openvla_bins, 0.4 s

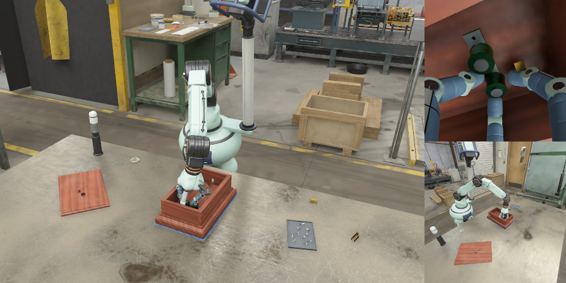R -96 230 1424, -18 84 51, -96 -4 -29, 31, tips 0 -23 147, 20 12 146, -20 11 147. Base. Camera 907, 2 -89 -45

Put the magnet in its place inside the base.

131 110 117 128 128 128 57 128 128 128 128 128 129 128 128 128 128 128 128
